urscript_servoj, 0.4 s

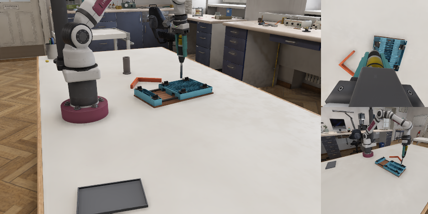R joints -19 40 77 -19 66 -11, 479 162 922, 11 3 -99, 22 -98 0, 33. Camera -106 -1009 1186, 35 86 -38, 93 -38 0
servoj([-0.3323, 0.6906, 1.3461, -0.3329, 1.1591, -0.2001])
rq_move(149)

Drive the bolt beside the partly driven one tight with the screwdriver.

servoj([-0.3282, 0.7012, 1.3390, -0.3303, 1.1530, -0.2023])
rq_move(252)
